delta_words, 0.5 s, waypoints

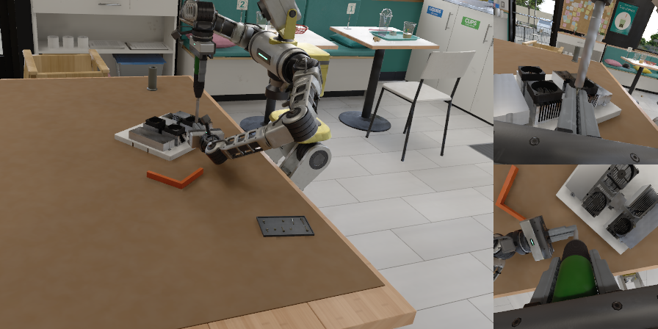R -102 531 1707, 0 100 0, -38 0 92, 37. L -97 710 1699, -39 0 92, 92 0 39, 2. Base. Camera 818, 5 44 90, 99 -11 0

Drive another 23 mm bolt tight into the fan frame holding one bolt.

R down 9 tipaway 0 close 37 L up 1 tipaway 0 open 3 B500500500
